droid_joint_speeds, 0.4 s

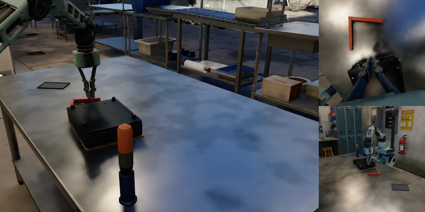R joints -22 53 24 65 -21 66 -36, 553 357 96, 1 -1 -100, 99 -14 1, 4. Torso joints 282. Base. Camera 83 -780 532, 54 75 -38, 81 -59 -1

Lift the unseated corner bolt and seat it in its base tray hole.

[0.00, 0.03, -0.01, 0.05, -0.01, -0.08, 0.01, 1.00, 0.000, 0.000, 0.000, 0.000]
